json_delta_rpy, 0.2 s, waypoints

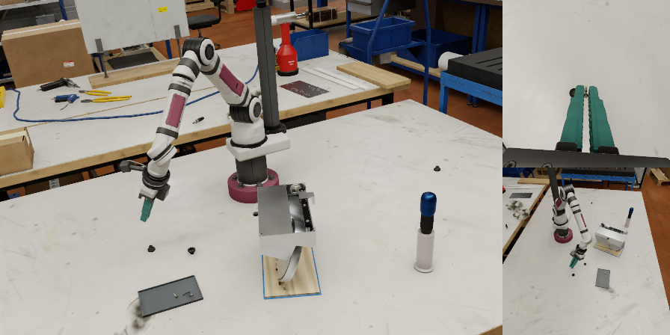R 160 -376 114, -39 -27 -88, -76 63 15, 6. Camera 1382 -471 818, -85 29 -45, 37 92 -10

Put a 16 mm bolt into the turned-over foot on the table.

{"arm": {"position": {"x": 2.4, "y": 18.9, "z": -2.2}, "rotation": {"roll": 7.9, "pitch": -5.3, "yaw": -2.9}, "grip": 0.00}}
